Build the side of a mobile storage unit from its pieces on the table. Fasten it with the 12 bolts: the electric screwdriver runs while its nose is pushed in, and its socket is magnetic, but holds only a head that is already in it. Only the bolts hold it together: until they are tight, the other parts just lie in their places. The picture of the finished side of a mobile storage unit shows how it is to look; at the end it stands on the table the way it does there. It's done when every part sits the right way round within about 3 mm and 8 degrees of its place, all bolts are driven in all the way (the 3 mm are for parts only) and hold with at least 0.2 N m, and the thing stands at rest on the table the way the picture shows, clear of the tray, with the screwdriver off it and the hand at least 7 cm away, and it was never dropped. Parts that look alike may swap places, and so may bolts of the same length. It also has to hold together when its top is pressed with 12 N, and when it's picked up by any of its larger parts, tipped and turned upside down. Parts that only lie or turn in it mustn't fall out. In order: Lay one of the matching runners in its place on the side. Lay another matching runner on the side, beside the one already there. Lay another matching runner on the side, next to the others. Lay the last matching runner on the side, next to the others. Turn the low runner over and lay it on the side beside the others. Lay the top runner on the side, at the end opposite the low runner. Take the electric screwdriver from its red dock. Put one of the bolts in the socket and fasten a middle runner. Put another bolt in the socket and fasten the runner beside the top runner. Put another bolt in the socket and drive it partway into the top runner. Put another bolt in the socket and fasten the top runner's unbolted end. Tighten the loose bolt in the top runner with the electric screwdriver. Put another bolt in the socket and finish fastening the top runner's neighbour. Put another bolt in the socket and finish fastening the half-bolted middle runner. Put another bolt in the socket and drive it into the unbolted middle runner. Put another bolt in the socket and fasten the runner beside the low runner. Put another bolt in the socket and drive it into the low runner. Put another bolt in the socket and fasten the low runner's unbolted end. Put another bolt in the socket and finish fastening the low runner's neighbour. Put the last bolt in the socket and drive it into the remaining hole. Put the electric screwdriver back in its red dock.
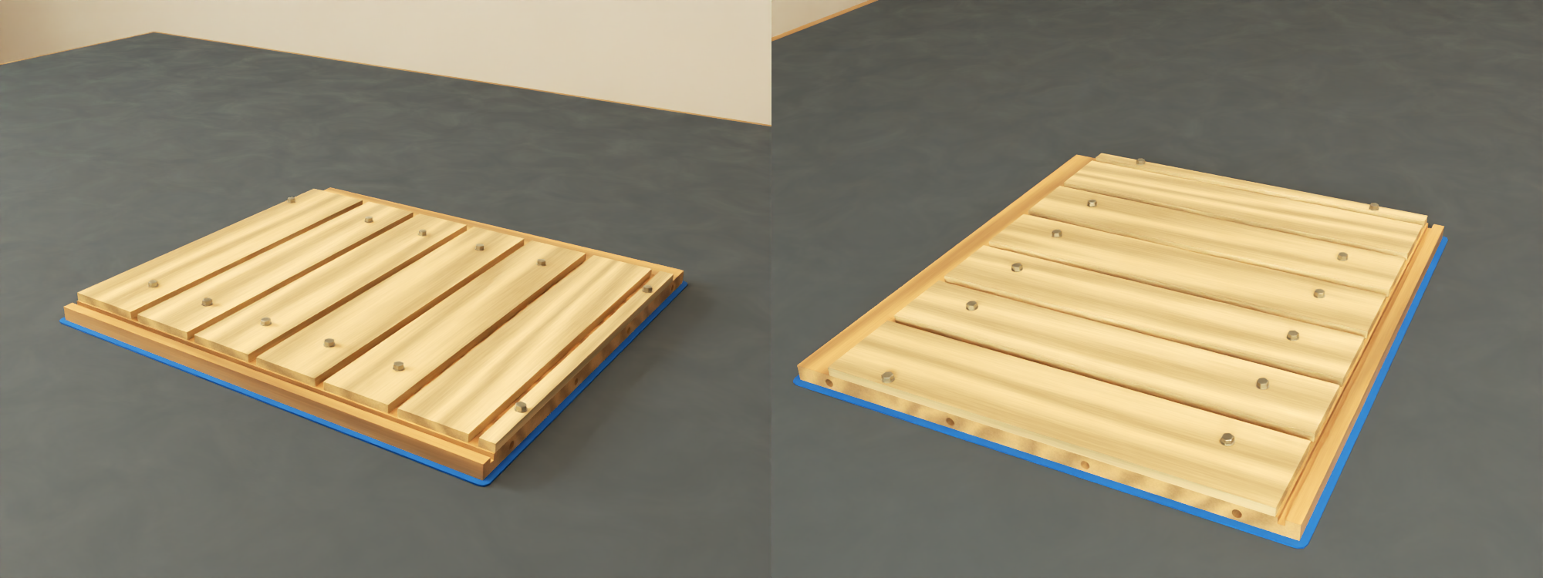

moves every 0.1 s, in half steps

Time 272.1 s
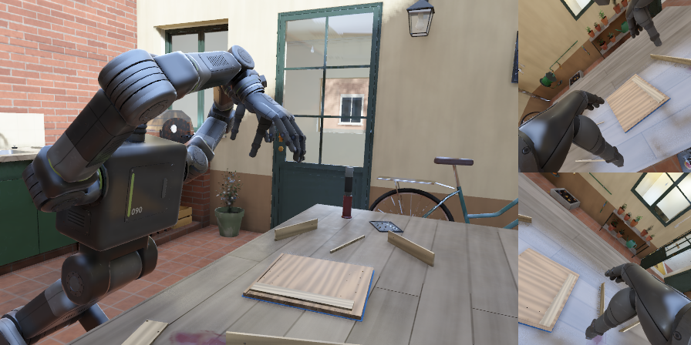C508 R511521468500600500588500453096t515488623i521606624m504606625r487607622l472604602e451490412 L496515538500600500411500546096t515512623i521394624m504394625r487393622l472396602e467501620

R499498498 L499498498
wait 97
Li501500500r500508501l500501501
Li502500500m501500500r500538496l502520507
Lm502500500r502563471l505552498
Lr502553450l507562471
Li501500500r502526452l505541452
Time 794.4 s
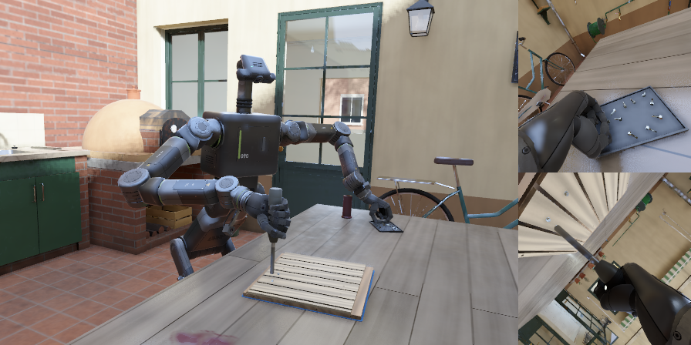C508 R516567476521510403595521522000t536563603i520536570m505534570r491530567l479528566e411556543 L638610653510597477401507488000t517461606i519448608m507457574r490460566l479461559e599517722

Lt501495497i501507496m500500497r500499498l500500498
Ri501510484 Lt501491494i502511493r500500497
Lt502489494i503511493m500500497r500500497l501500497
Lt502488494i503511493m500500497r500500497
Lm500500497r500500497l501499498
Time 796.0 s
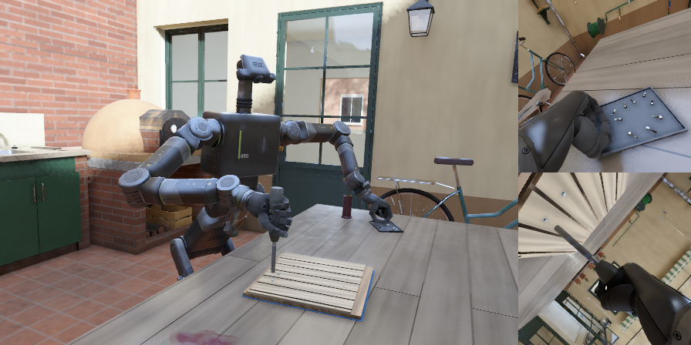C508 R518566477521511403595520523000t535564602i519536570m505534570r491530567l479528566e411556542 L638609653510597477401507488000t518461606i519449608m507455563r490458556l478458551e599516723

R542482531519502498500t498506497 L493462486496504506500r500499499
R555496540527504496500i502510485 L484466468494508514500
R564504545530504497500 L473472444491514522500
R567504547531504496500 L460476426489518528500
R568504549531504496500 L454480415486518531500
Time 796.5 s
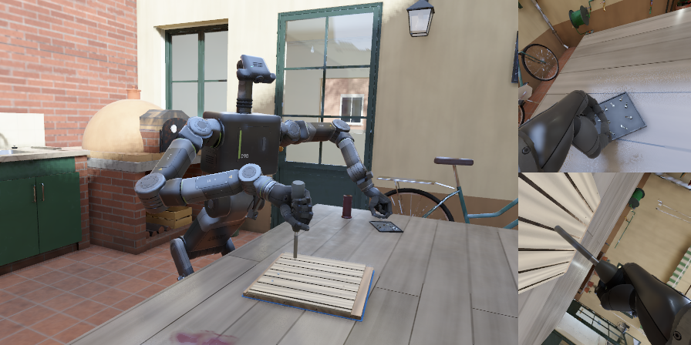C508 R531566487519530406596513523000t535564602i520536570m505534570r491530567l479528566e425559539 L632602643494596471400492497000t518461606i519449608m507455563r490457556l478458551e599514723

R573504549531504496500l498512482 L453484412487520533500
R574504551531504496500 L453484412487520533500
R575504553531504496500t497507496 L452484414487520533500
R572502552531502496500 L451482413485520534500
R569500546531502496500 L453482412485518534500
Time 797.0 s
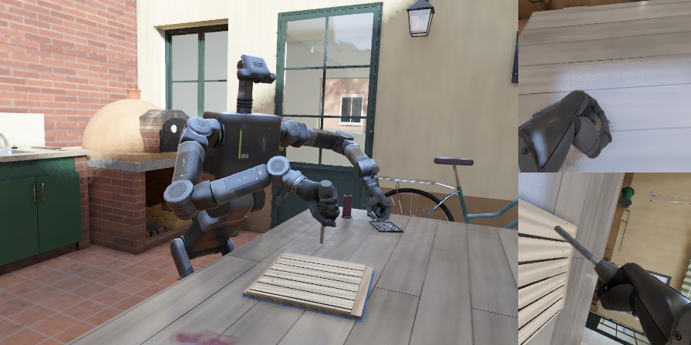C508 R553569501517556419598502522000t534565602i520536570m505534570r491530567l479528566e446564539 L618598617457583464410461519000t518461606i519449608m507455563r490457556l478458551e603527716

R568500545531504496500 L453484412486518531500
R570504548531504496500 L449484414486520531500
R571506550531504496500t498507495 L447484414487520533500
R570508548531504496500 L446482413487518533500
R567508547529504495500 L446480413486518531500e509548427
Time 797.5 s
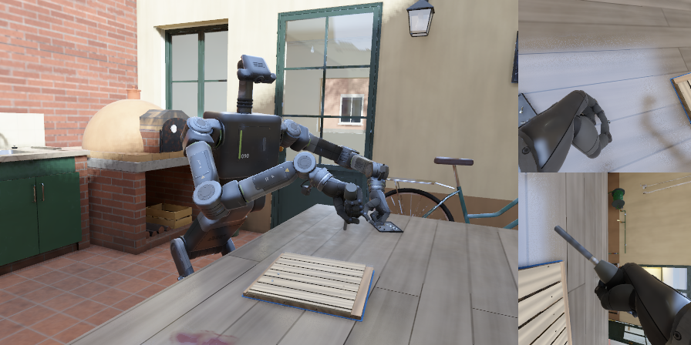C508 R572572514516575436598493517000t535565602i520536570m505534570r491530567l479528566e467564543 L603593594429561465430440538000t518461606i519449608m507455563r490457556l478458551e606543700

R566508548529502495500t498507495r499512483 L447482414486518531500
R562508550529502495500 L450482415486520531500t501488493
R552506548529504495500 L453484416486518531500
R538510546521502497500i502509484 L466488439491512522500
R524510540 L482494473495506509500
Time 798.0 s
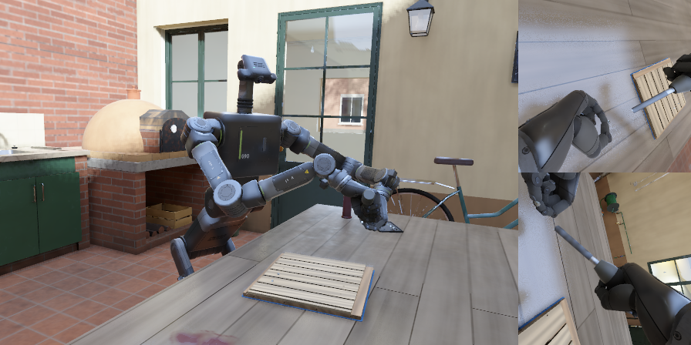C508 R586576526517587453598487512000t535565602i520536570m505534570r491530567l479528566e482564549 L592589575412539472452430553000t518461606i519450608m507455563r490457556l478458551e606554680

R512514539t497507496
R506516539t499503499
R502510528t499501500
R499500512
Rt499502499
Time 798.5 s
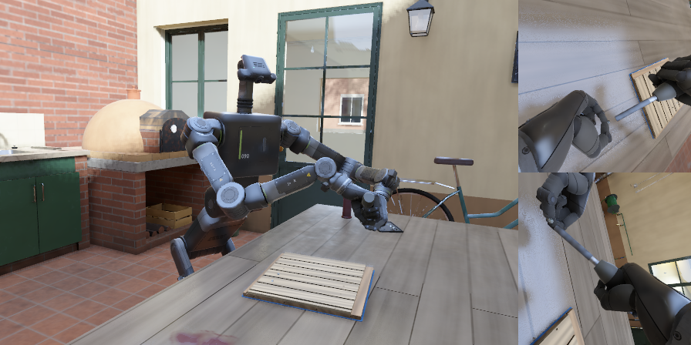C508 R588580533518587453598487513000t535563603i520536570m505534570r491530567l479528566e483566553 L592589575412538472453431554000t518461606i519450608m507455563r490457556l478458551e605555679

Rt499502499m501508487
hold
R498496501
hold
Rm500508487
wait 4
Rm499508487 Li502511492
hold
hold
